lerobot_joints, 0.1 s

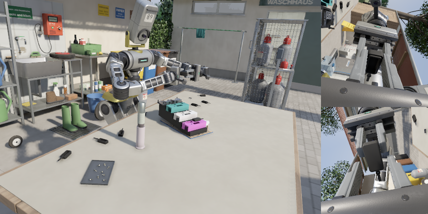R joints 62 42 -70 116 -40 23 24, 377 60 281, -1 100 1, 0 1 -100, 45. L joints 62 53 -63 97 -19 65 7, 405 78 280, -26 -97 -1, 0 -1 100, 25. Torso joints 347. Base. Camera 960 -1260 526, -46 83 -32, 86 50 7
{"right_j1.pos": 61.9, "right_j2.pos": 41.8, "right_j3.pos": -69.5, "right_j4.pos": 116.3, "right_j5.pos": -40.3, "right_j6.pos": 22.6, "right_j7.pos": 23.8, "right_grip.pos": 41, "left_j1.pos": 62.1, "left_j2.pos": 52.5, "left_j3.pos": -62.8, "left_j4.pos": 97.2, "left_j5.pos": -19.2, "left_j6.pos": 65.4, "left_j7.pos": 7.2, "left_grip.pos": 22, "t1.pos": 346.9, "forward.pos": 0.0, "left.pos": 0.0, "turn_left.pos": 0.0}

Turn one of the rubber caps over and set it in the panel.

{"right_j1.pos": 61.6, "right_j2.pos": 41.7, "right_j3.pos": -69.2, "right_j4.pos": 116.3, "right_j5.pos": -40.4, "right_j6.pos": 22.7, "right_j7.pos": 23.3, "right_grip.pos": 4, "left_j1.pos": 62.1, "left_j2.pos": 52.5, "left_j3.pos": -62.8, "left_j4.pos": 97.2, "left_j5.pos": -19.2, "left_j6.pos": 65.4, "left_j7.pos": 7.2, "left_grip.pos": 0, "t1.pos": 346.9, "forward.pos": -0.1, "left.pos": 0.0, "turn_left.pos": 0.0}
